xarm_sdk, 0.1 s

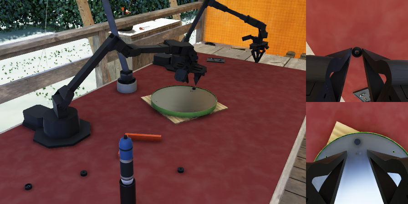R 312 102 74, -5 39 -92, 100 5 -3, 39. L 452 706 55, 0 0 -100, -26 -97 0, 20. Camera 879 -1085 589, -50 75 -43, 83 55 0
right.set_servo_cartesian([312.4, 102.3, 73.8, -178.0, -23.1, 92.0])
right.set_gripper_position(509)
left.set_servo_cartesian([451.7, 706.2, 54.7, -179.7, -0.2, -15.0])
left.set_gripper_position(252)

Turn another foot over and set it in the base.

right.set_servo_cartesian([315.0, 62.0, 75.7, -175.7, -19.2, 87.4])
left.set_servo_cartesian([449.8, 667.7, 62.3, -179.9, 0.0, -21.4])
left.set_gripper_position(233)
